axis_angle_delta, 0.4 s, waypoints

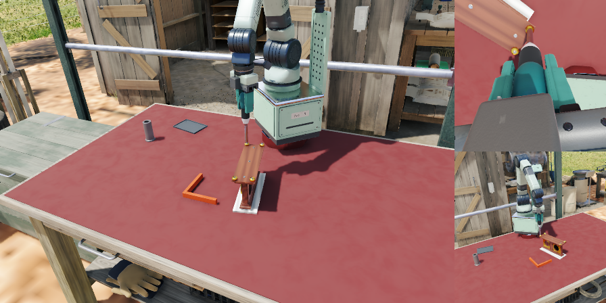R 243 198 279, 0 0 -100, 27 -96 0, 34. Camera 602 1270 760, -22 -84 -50, -95 29 -7

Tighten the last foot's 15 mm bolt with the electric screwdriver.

position: 0.0 0.0 -0.4; rotation: 0.05 0.99 -0.10 0.2; gripper: 2.4
